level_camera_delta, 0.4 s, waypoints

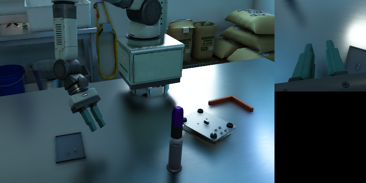R -137 519 793, 49 70 -52, -73 0 -68, 24. Camera 1364, 0 44 90, 100 1 0

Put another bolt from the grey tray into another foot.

R455514481485551491500
